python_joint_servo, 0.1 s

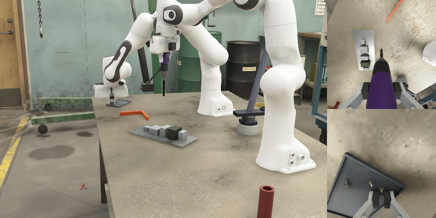R joints 1 43 -25 113 29 31 50, 596 -616 776, -3 -3 -100, 100 -6 -2, 8. L joints 51 10 8 104 -1 66 10, 382 -155 1101, 0 0 -100, -75 -66 0, 37. Camera 793 1524 1346, -23 -93 -27, -97 23 1
right.servo_j([0.011, 0.744, -0.431, 1.976, 0.510, 0.540, 0.870])
right.gripper.move(0.008)
left.servo_j([0.885, 0.174, 0.135, 1.822, -0.023, 1.147, 0.174])
left.gripper.move(0.037)

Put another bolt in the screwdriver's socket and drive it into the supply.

right.servo_j([0.010, 0.746, -0.430, 1.975, 0.511, 0.539, 0.870])
right.gripper.move(0.009)
left.servo_j([0.883, 0.172, 0.135, 1.823, -0.022, 1.147, 0.173])
left.gripper.move(0.000)
